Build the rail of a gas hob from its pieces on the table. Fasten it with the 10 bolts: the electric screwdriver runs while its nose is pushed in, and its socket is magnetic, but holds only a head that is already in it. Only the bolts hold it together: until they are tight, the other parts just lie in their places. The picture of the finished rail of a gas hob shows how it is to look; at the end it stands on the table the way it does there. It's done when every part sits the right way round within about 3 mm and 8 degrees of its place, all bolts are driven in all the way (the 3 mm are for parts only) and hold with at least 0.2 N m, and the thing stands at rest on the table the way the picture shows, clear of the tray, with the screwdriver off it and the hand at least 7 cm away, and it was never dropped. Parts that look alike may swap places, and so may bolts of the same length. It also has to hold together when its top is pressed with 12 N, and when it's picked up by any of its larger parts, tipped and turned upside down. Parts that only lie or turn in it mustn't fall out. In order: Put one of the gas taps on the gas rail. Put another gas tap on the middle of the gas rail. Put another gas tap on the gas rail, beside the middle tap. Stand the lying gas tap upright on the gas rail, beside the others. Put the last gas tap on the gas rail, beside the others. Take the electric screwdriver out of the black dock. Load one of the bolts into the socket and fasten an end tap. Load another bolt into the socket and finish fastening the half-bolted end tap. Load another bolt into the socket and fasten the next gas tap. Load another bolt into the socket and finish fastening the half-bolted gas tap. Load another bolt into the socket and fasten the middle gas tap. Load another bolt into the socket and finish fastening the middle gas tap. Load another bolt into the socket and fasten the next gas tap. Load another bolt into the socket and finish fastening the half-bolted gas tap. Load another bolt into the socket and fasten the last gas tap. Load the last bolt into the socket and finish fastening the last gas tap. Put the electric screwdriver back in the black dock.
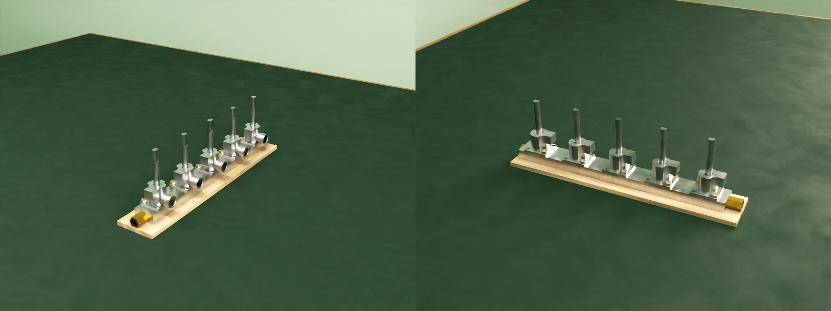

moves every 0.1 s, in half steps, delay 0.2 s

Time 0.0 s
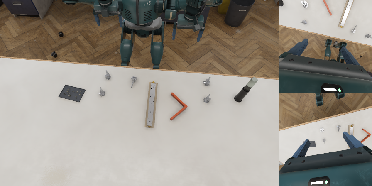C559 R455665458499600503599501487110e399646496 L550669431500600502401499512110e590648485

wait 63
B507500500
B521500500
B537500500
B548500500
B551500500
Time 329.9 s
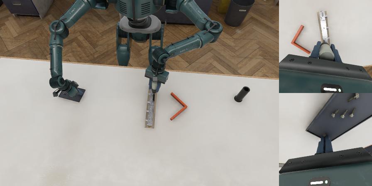C559 R395755407528593522437500578003e380677464 L510716388489597478410500544032e583663436

R561480503486478516500e486472504 L500514500
R571486502482476518500
R571486504480476516500 L500510500
R573488504480474514500
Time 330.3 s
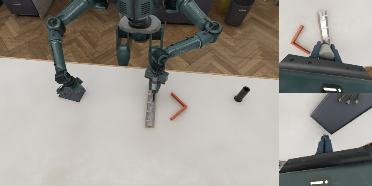C559 R403748408519597518429501571003e376671466 L510718388490597478410500544032e583664436

R575488501480474514500 L500512500
R576488499480474514500e520482478
R575486501477474513500
R577486501477474511500
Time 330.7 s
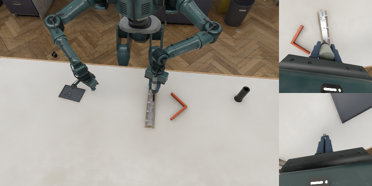C559 R419745409504600504417501556003e377668464 L510718388490597478410501544032e582664436

R579486501477476511500 L500512500
R579484501475476511500
R579484501475474509500
R577484501475474507500
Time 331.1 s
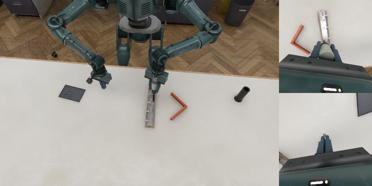C559 R436742409496599487408501539003e383666458 L510718388490597478410501544032e582664436

R577484501474474505500 L502512500
R581484501474474505500e545494471
R583486501474474503500 L500512500e500500500
R583484501474474501500
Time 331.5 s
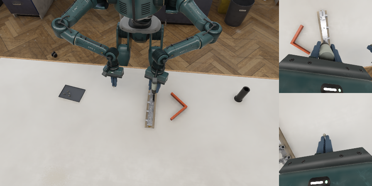C559 R456738410495593464401502517003e394665451 L510718388490597478410500544032e583664436

R581484503474474501500 L500510500
R581486503474476499500
R583484501473476497500
R583482503473474497500
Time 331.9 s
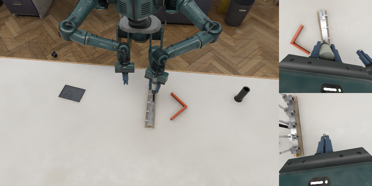C559 R471735411502585448400501499003e402665447 L510718388490597478410500544032e582663436

R583482505473474497500
R583482505475474495500 L500512500
R583482503475474493500
R581484503477476493500
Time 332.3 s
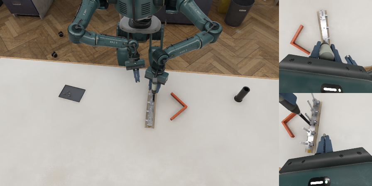C559 R490731412515573434402502480003e413667443 L510718388490597478410500544032e583663436

R575488505479478492500
R551500504485484494500
R527512503491490495500 L500512500
R510516501
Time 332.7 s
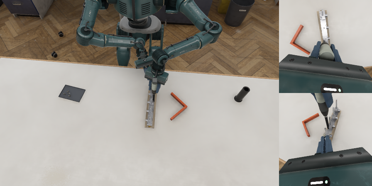C559 R507727413531559426407501462003e423669442 L510719388490597478410500544032e582664436

R502514500
R500510500
R500508500
R500508498
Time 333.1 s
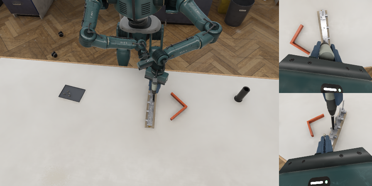C559 R511730413536556425409502458003e425672442 L510719388490597478410500544032e582664436

R500508498
hold
L500510500
L500504500
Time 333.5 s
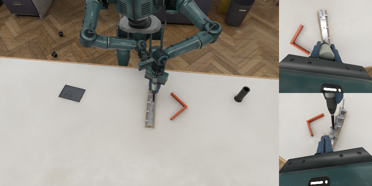C559 R511731413536555425409502458003e425673443 L510719388490597478410500544032e582664436

L502498500
L502498500
L500502500
hold
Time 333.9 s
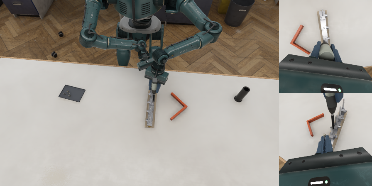C559 R511731413536555425409502458003e425673443 L510718388490597478410500544032e583663436

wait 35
L500500500
L500494500
L500484500
L500468498
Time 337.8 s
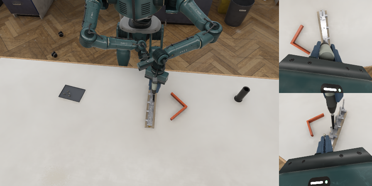C559 R511731413536555425409502458003e425673443 L510718388490597478410500544032e583663437

L500458498
L500454500
R496500500 L500444502
R494486501 L498424502
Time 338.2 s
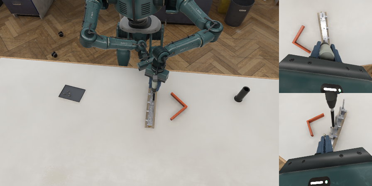C559 R511731413536555425409502458003e425673443 L510712388489597478410500544032e583660436

R482478502 L489420513500504500500e494460497
R458484505 L472430537500512500500
R438494507498500500500 L458450559500518500500
R436500507 L452464572500520500500
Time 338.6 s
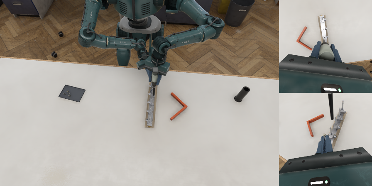C559 R509729413536556425409502458003e423671442 L509698389489597478411500545032e582655436

R444500504 L448472576500522500500
R460500505 L448476574500522500500
R474500503 L457484561502518500500e477484493
L473498541502512500500
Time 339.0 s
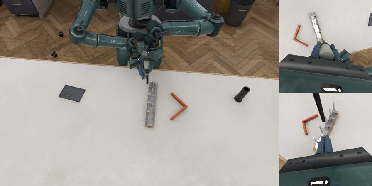C559 R496728415536555425409502458003e411668444 L499689404486597480419500558032e579651434

L486504522500506500500
R502498500
hold
hold
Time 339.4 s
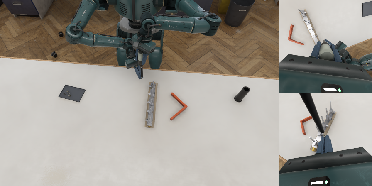C559 R493728415536555425409502458003e407668445 L492688414484597481425500566032e575649433

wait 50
L500500502
L500506500
L502510498
L502510498
